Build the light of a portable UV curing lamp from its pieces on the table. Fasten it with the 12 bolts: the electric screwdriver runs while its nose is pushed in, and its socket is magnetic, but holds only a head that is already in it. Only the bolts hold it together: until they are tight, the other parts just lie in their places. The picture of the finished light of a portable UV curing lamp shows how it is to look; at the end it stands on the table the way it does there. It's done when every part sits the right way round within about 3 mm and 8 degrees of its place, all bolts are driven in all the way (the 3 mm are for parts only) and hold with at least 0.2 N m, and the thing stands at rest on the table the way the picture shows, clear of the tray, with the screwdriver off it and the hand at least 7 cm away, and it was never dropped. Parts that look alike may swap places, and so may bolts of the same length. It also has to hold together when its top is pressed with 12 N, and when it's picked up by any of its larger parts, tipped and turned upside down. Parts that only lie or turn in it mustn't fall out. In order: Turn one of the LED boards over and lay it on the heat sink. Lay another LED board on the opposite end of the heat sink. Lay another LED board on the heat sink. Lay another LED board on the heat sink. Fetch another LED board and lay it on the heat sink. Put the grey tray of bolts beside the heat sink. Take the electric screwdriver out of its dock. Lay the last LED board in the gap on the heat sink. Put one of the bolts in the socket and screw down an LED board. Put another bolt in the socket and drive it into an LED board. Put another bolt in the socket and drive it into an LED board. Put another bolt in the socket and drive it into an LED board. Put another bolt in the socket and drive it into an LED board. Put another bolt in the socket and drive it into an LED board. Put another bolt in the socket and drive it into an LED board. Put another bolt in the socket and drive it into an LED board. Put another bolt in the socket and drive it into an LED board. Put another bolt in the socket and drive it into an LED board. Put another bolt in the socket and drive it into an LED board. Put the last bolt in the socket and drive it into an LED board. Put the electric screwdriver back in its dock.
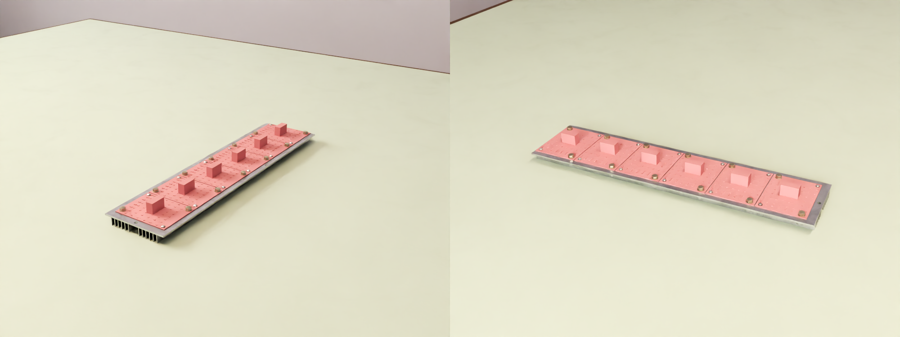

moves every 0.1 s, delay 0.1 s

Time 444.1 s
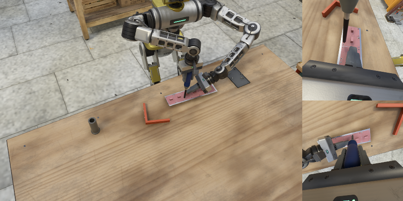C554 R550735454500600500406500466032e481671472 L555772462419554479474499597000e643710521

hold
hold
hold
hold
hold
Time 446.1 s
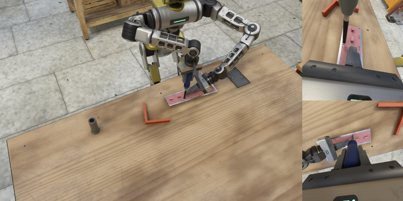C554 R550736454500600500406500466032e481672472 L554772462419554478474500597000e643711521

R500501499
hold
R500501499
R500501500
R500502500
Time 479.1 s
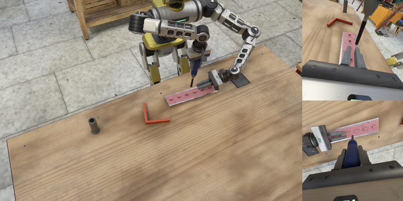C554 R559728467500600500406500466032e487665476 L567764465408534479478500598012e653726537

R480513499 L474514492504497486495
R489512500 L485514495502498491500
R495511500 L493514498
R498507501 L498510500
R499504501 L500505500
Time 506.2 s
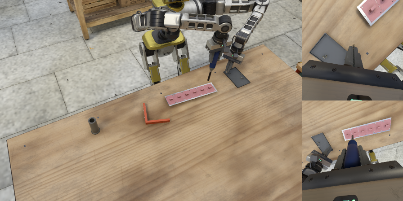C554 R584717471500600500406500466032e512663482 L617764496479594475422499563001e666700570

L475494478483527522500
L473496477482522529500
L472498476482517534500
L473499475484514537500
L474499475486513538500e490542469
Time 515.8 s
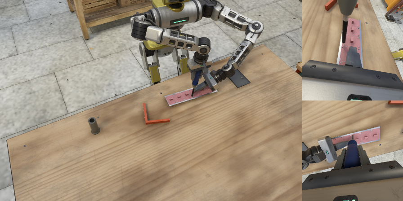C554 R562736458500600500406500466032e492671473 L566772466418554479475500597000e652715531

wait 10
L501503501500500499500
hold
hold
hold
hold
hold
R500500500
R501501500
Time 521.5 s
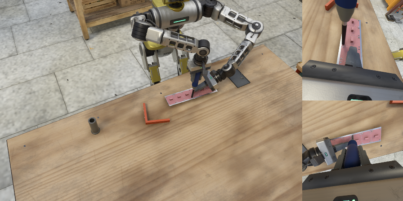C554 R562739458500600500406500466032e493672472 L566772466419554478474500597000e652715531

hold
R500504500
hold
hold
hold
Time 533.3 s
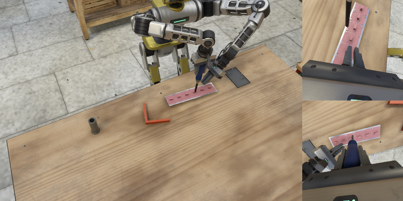C554 R567727460500600500406500466032e495667475 L580764476446578469450499587010e651684535

R527482516 L539494526517475479500e477454512
R529482517 L538497525517471482500e488475511
R527484517 L535501524516466487500e498490509
R521487513 L532505523513461492500e505500508
R514490509 L530508521510457495500e510507508
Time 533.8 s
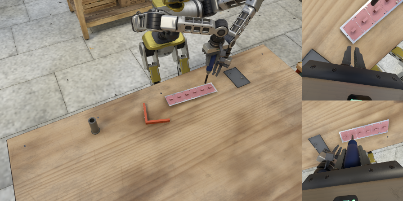C554 R581719469500600500406500466032e508665480 L599763489487597479412499548010e643663542

R508494505 L528509520509455497500e514512509
L527509519508454499500e519518512
L527509519507454501500e525526516
L527509518506454502500e528534521
L526510517506455502500e527540525
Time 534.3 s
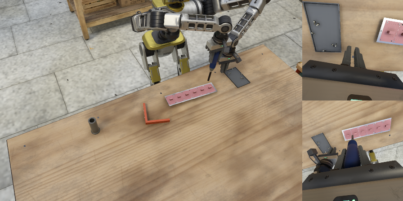C554 R584717470500600500406500466032e512664482 L615767499502600491406499467010e652672549

L525510517505457503500e524543528
L522510516504463503500e519538528
L517511513503472503500e512531522
L511511508502482502500e507523514
L506508503501491501500
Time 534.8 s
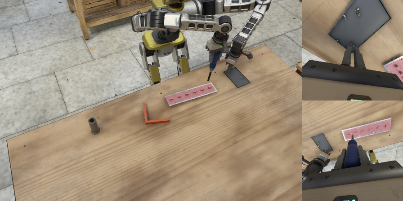C554 R584717470500600500406500466032e512664482 L626773507500600500447500415010e664692563

L502505501500497500500
hold
hold
L499500500500500500500
hold
hold
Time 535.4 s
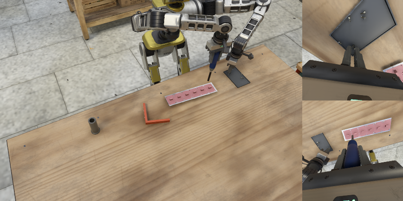C554 R584717470500600500406500466032e512664482 L627775508500600500451500413010e665695564

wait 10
L504501498500499500500e501505501
L508502495
L509504495500499500500e501507501
L505504496
L502505498
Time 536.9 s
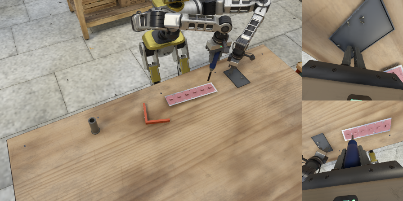C554 R584717470500600500406500466032e512664482 L629776506500600500452500412010e665697564

L500505499
L500506500
L501505501
L500503501
hold
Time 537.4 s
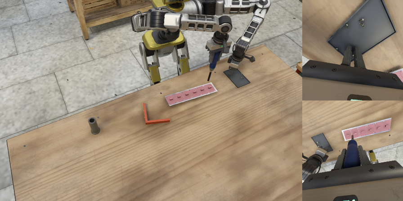C554 R584717470500600500406500466032e512664482 L630779506500600500452500412010e665698563

hold
L500500500500500500490
hold
hold
hold
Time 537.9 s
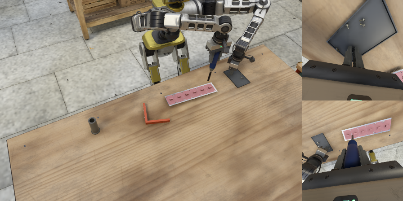C554 R584717470500600500406500466032e512664482 L630779506500600500452500412006e665698563

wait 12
L502499501
L505498501
L508498503
L510499504
L509501504
L506502502500500500514
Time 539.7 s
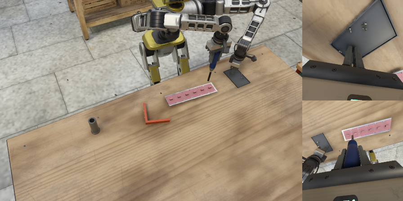C554 R584717470500600500406500466032e512664482 L633778507500600500452500412006e665699567

L503501501500500500505
hold
hold
L499500500
L495500503
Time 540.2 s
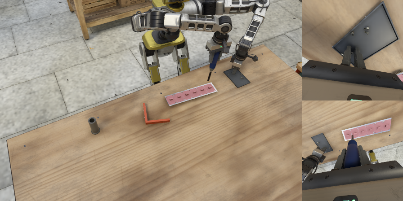C554 R584717470500600500406500466032e512664482 L635779507500600500452500412011e666699568

L490500506
L489500506
L491500505
L495500503
hold
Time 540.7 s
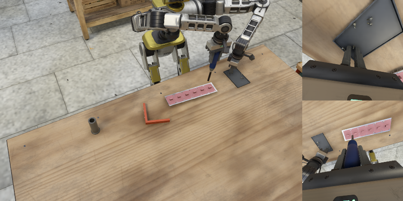C554 R584717470500600500406500466032e512664482 L630779510500600500452500412011e666700568

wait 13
L499500500500501500500
L499501500500506500500e500505501
Re500499501 L499502500500509500500
L500501500500506500500e501506502
hold
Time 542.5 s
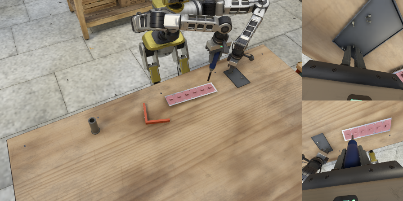C554 R584717470500600500406500466032e512665482 L630779510500600500446500416011e666700568

hold
L500501501500500500489
hold
hold
hold
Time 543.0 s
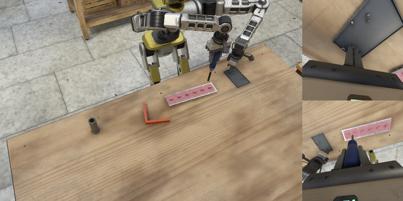C554 R584717470500600500406500466032e512664482 L630779510500600500444500417002e666702569

hold
hold
hold
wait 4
L500498500
L500494500
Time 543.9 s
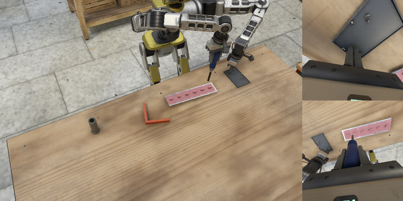C554 R584717470500600500406500466032e512664482 L630779510500600500444500417001e666702569

L499489498500503499500
L497486497500507499500
L494484494498514498500
L490484491496523496500
L487488489495532495500
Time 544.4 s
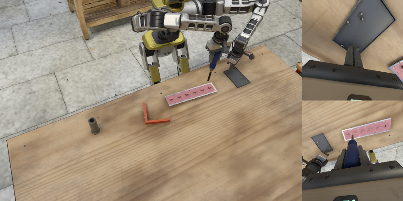C554 R584717470500600500406500466032e512664482 L629773508501600498435500424001e666700568

L485491486493538495500e498493490
L484493485492541496500
L483493484491542497500
L483493484490543499500
L483493485490543501500e501499504
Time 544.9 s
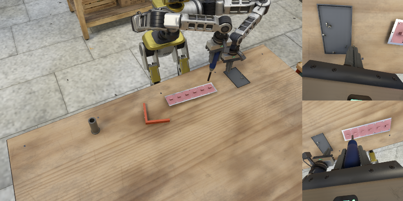C554 R584717470500600500406500466032e512664482 L620768501503598483401500483001e665698564

Re499499500 L483494485491543502500
L482494484490543503500e500501502
L482495484489541506500
L482493483487538509500
L480495482485533515500
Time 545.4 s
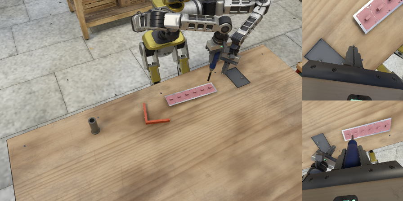C554 R584717470500600500406500466032e512664482 L611765493478593471419499559001e665698565

L479495480484527520500
L480496480483521525500
L480497481483517528500
L481498480483515530500
L479498479484515533500
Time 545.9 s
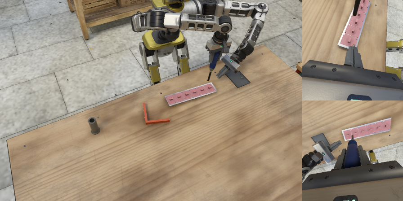C554 R584717470500600500406500466032e512664482 L600762483432566468455498589001e666708564

L479497479486514535500
L479496480489513532500
L481496484492511526500
L484497489495507518500
L488498493497504511500
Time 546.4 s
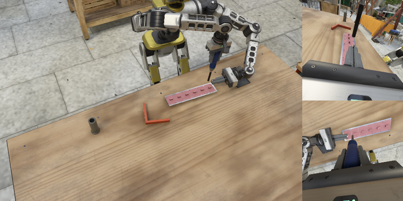C554 R584717470500600500406500466032e512664482 L589761472403510480480500598001e657731550

L492498497
L495499499e499498496
hold
L499500501
hold
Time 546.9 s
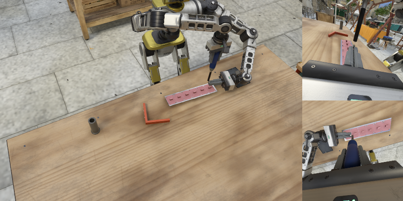C554 R584717470500600500406500466032e512664482 L585760470401500483483500599001e654735545

hold
L500500500
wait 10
L499500500500500500509
L496499499
L494499499
L494498499500500500509
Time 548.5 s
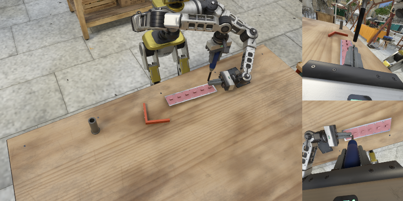C554 R584717470500600500406500466032e512664482 L585760470401500483483500599002e654735545

L495496500
L497495500
L499494499
L500495499
L500495500500500501509
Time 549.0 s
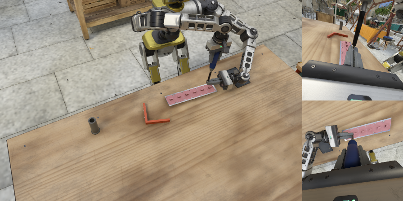C554 R584717470500600500406500466032e512664482 L582758470401500483483500599002e654734545

L500495501
L500496501
L501496500
L501496500
L501495500
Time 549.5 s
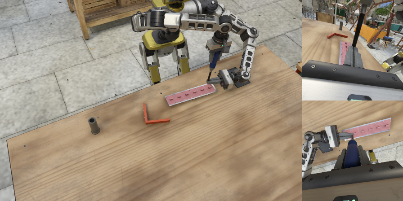C554 R584716470500600500406500466032e512664482 L583757470401500483483500599003e655734545

L501495500
L500495500
hold
hold
L499499500
